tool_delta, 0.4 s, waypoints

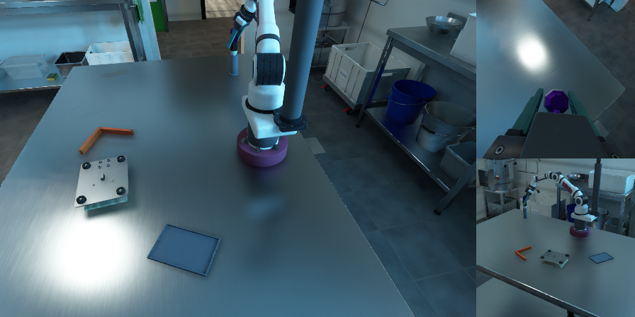R -27 436 1274, -42 87 25, 51 0 86, 50. Camera 588, 0 68 73, 100 0 0

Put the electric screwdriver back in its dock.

R534498442500500500500
